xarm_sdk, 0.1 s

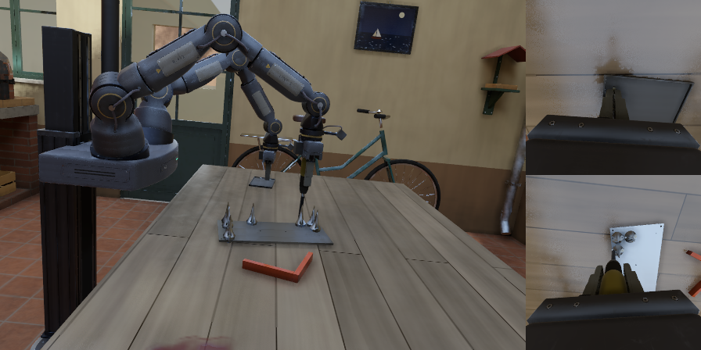R 606 -128 146, -1 1 -100, 17 -99 -1, 35. L 498 405 15, 0 0 -100, -10 -99 0, 2. Base. Camera 482 -1251 415, 0 97 -23, 100 2 9
right.set_servo_cartesian([605.5, -127.8, 146.2, -179.5, 0.4, 9.9])
right.set_gripper_position(267)
left.set_servo_cartesian([497.9, 405.3, 15.0, -179.9, 0.2, -5.8])
left.set_gripper_position(14)
base.move(0.0, 0.0, 0.0)

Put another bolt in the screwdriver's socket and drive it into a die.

right.set_servo_cartesian([604.9, -127.8, 140.4, -179.9, 0.1, 9.9])
right.set_gripper_position(3)
left.set_servo_cartesian([498.0, 405.6, 14.1, -179.8, 0.3, -5.7])
left.set_gripper_position(3)
